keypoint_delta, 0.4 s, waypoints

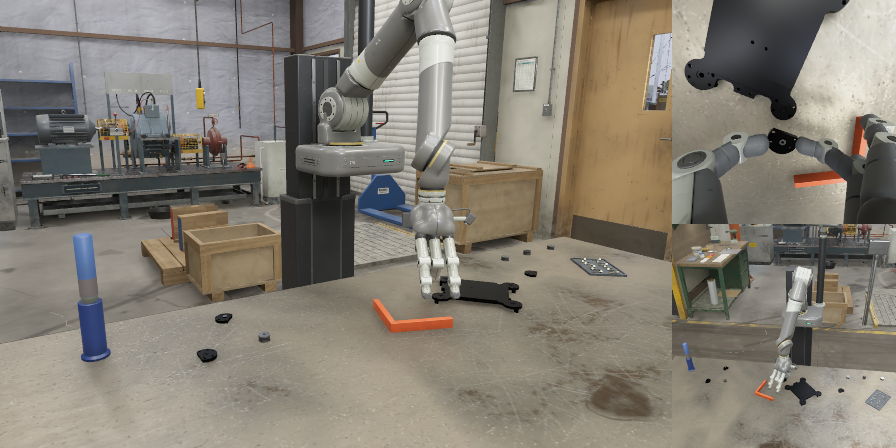R 214 368 1066, 0 100 -5, 6 -5 -100, 31, tips 0 -30 158, 30 105 171, 0 24 160, -30 105 171. Base. Camera 426, 0 22 98, 100 0 0

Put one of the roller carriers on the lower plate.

R504503501502500485500501514t500501500i500500500m500496498r500501500
